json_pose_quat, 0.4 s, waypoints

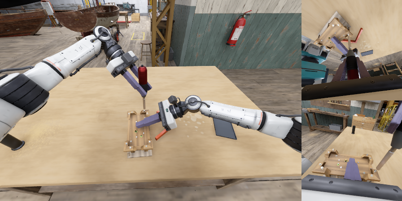R 446 42 847, -5 89 -46, 100 5 0, 0. L 523 5 992, -37 -62 -69, 86 -50 0, 36. Base. Camera 152 -3 1276, 73 -2 -68, -3 -100 0
{"right": {"position": [0.446, 0.042, 0.847], "rotation": [0.377, -0.587, -0.620, -0.360], "gripper": 0.000}, "left": {"position": [0.523, 0.005, 0.992], "rotation": [0.195, 0.797, 0.458, -0.342], "gripper": 0.036}, "base": [0.000, 0.000, 0.000]}

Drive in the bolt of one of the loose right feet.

{"right": {"position": [0.445, 0.041, 0.841], "rotation": [0.374, -0.589, -0.622, -0.354]}, "left": {"position": [0.523, 0.006, 0.993], "gripper": 0.000}}
